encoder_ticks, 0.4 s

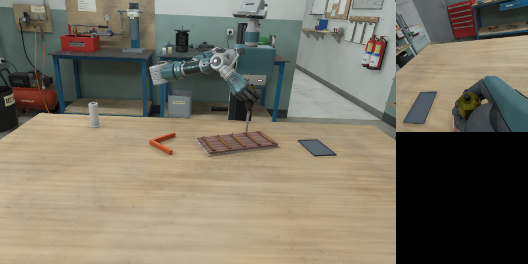R joints 66 63 -56 132 68 -53 89, 464 -35 184, -2 75 -66, 100 -1 -4, 0, tips 15 40 122, 24 49 123, 6 50 124, -10 44 55, -22 42 51. Torso joints 539. Base. Camera 1684 -306 527, -92 2 -38, 1 100 4
2794,2766,1409,3554,2827,1444,3057,0,15,40,122,24,49,123,6,50,124,-10,44,55,-22,42,51,539,0,0,2048

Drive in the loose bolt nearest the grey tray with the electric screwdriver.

2791,2768,1408,3554,2825,1445,3055,0,15,69,107,20,39,119,5,34,112,-10,42,57,-21,41,51,539,0,0,2048
